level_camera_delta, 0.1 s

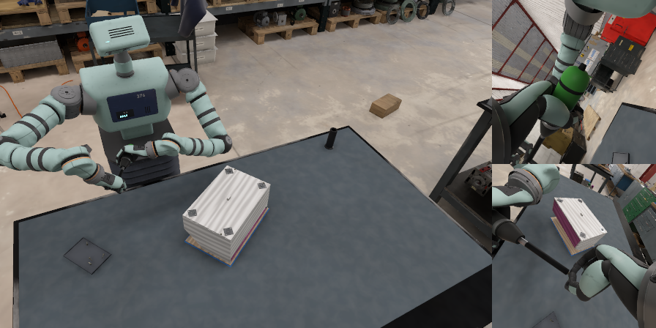R -395 856 748, -24 94 26, 97 25 0, 0, tips 15 35 90, 16 45 91, 6 38 53. L -421 885 904, -61 73 -31, 76 65 2, 0, tips 12 -34 103, 17 -38 103, 4 -37 101. Base. Camera 1151, 4 69 72, 100 -5 0

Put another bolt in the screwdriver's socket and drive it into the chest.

R500500499t501505497i501495498m500500500 L500499500500500500500t506480492i498518489m500501499 B500500500
